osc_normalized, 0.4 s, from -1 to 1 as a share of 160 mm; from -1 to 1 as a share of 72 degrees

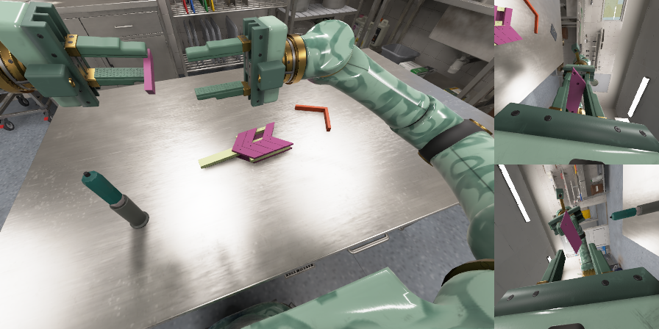R 464 -45 359, 0 100 0, 0 0 -100, 46. L 498 30 372, -3 -99 -13, -22 -12 97, 27. Base. Head -18 52. Camera 186 -24 495, 58 -19 -79, -32 -95 0

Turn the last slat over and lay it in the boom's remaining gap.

[0.000, 0.000, 0.000, 0.000, 0.000, 0.000, 0.17, -0.059, -0.096, -0.062, -0.075, 0.163, 0.022, 1.00, 0.000, 0.000, 0.000, 0.000, 0.000]
